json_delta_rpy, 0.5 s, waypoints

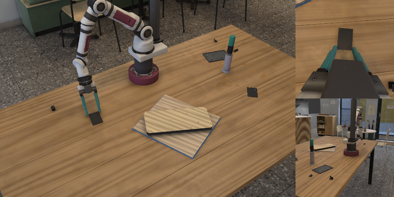R 119 -372 18, 49 -9 -87, -18 -98 0, 51. Camera 1183 -754 1045, -63 42 -65, 55 83 0

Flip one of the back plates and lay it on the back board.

{"arm": {"position": {"x": 29.6, "y": 17.3, "z": 34.1}, "rotation": {"roll": 4.4, "pitch": -2.2, "yaw": 8.3}, "grip": 0.51}}
